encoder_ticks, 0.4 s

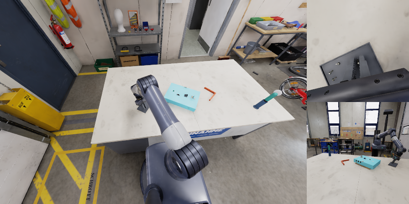R joints -23 81 49 -9 69 -20, 555 173 18, -24 -25 -94, -73 68 0, 11. Torso joints 586. Base. Head -6 54. Camera 14 147 842, 58 -6 -81, -10 -99 0
1789,2972,2603,1949,2832,1823,11,586,0,0,2048,1981,2662

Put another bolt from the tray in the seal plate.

1790,2970,2609,1949,2823,1824,5,586,0,0,2048,1980,2662
